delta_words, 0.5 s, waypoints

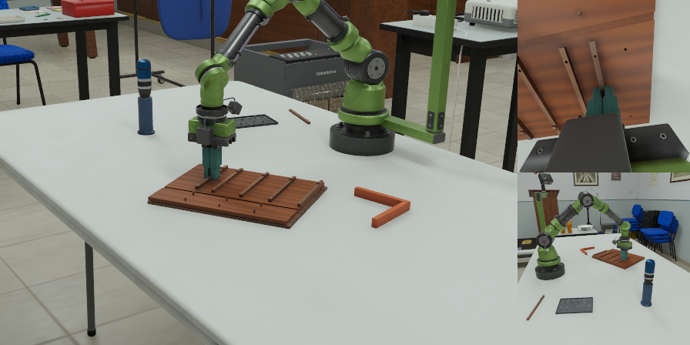R -95 567 1603, 0 100 0, -92 0 38, 6. Camera 598, 1 33 94, 100 -2 0

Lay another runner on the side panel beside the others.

R down 3 away 2 close 5
